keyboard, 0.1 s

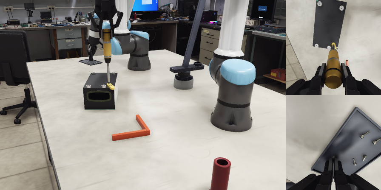R -356 441 1845, -22 97 5, -22 0 -98, 2. L -139 157 1062, 0 100 0, 98 0 20, 30. Camera 471, 0 36 93, 100 -1 0

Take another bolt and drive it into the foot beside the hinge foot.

R> x2 L> x29
